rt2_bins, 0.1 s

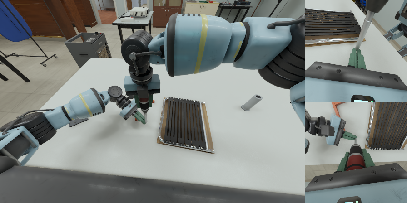R 452 61 207, -4 -1 -100, 18 -98 0, 37. L 461 73 48, -43 -77 -48, -87 49 0, 2. Base. Head 5 50. Camera 199 6 525, 64 5 -76, 8 -100 0

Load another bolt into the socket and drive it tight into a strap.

0 128 128 128 128 129 113 197 128 128 128 128 128 128 255 128 128 128 128 128
